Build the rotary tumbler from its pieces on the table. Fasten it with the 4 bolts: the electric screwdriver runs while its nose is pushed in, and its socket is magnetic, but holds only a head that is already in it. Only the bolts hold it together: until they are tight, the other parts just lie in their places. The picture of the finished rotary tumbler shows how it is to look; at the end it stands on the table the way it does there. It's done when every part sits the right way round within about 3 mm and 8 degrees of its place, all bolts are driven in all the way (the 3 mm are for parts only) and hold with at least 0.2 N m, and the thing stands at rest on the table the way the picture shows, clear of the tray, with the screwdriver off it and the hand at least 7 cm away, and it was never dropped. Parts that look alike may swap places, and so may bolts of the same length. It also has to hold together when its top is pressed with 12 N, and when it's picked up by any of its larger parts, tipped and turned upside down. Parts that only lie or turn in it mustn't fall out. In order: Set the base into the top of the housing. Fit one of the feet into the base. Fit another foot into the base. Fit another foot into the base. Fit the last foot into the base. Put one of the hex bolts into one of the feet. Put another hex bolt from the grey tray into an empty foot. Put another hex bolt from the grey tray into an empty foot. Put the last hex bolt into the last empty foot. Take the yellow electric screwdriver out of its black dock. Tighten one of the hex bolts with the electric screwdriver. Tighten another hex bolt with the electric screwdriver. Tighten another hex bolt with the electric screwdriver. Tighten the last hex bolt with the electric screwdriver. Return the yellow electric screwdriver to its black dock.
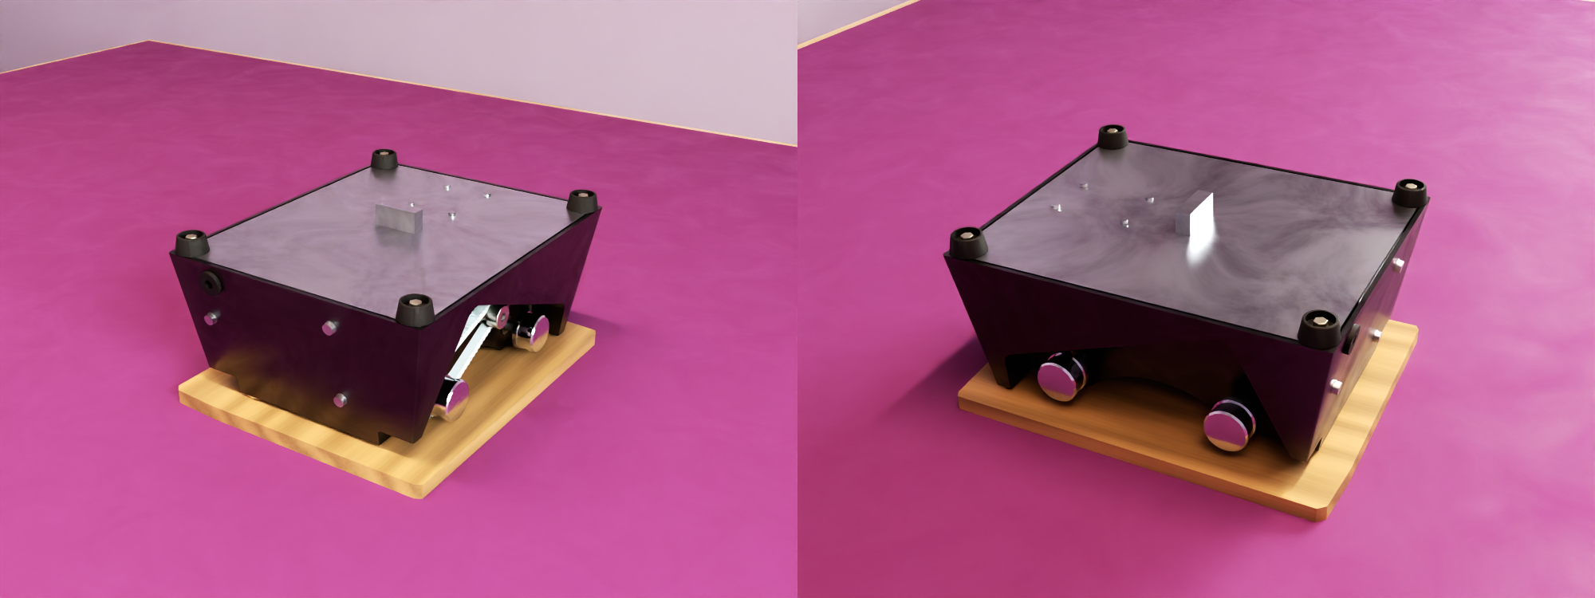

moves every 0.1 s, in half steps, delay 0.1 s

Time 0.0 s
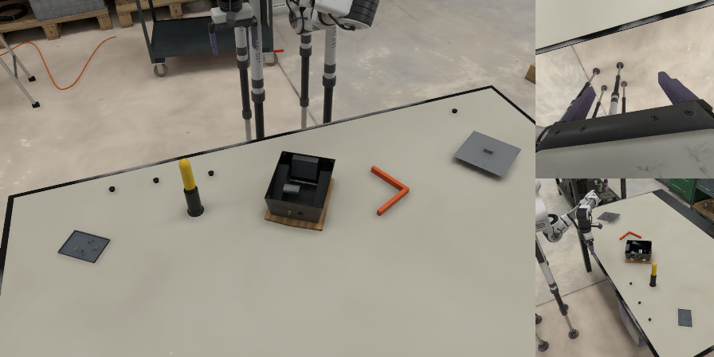C546 R468670547500600500405500470110e555633531

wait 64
R500500500500500500460
R513504497500498500460
R535510491500498500460
R559518486498496501500
R578522483498494501460
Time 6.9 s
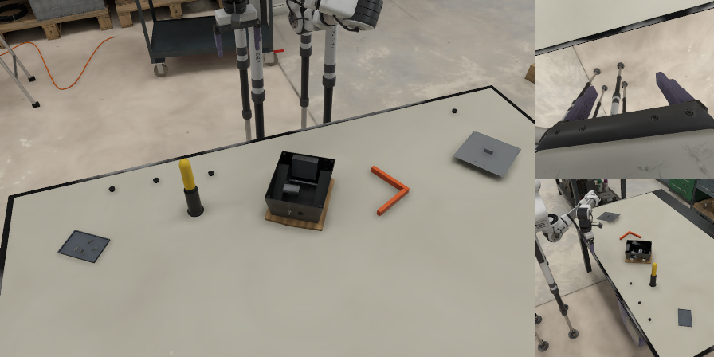C546 R473671546499600500405499469096e558635531

R592526479501492502460
R603528475501490502460e609534557
R608532473498490501470e617518581
R613532472498490501500e616508601
